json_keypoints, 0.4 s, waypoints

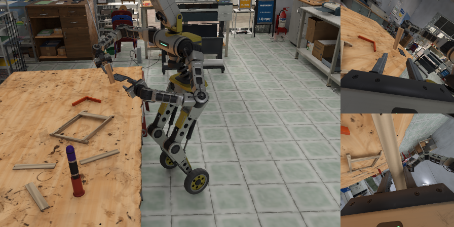R 418 -189 961, -1 90 -44, -96 12 25, 33. L 412 106 968, 2 -100 -7, -92 -5 39, 52. Base. Camera 1070 1663 1664, -45 -76 -47, -85 52 -2
{"right": {"points": [419.1, -296.4, 1014.5, 443.8, -192.0, 954.6, 392.9, -185.8, 967.9]}, "left": {"points": [409.4, 225.4, 976.9, 379.0, 104.0, 982.1, 445.1, 107.5, 954.0]}, "base": [0.0, 0.0, 0.000]}

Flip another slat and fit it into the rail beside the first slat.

{"right": {"points": [424.2, -188.8, 1015.8, 433.6, -70.6, 994.6, 414.6, -69.7, 1000.8]}, "left": {"points": [411.2, 178.4, 966.4, 378.0, 58.2, 978.6, 445.5, 58.5, 953.7]}, "base": [0.1, 0.1, 0.000]}
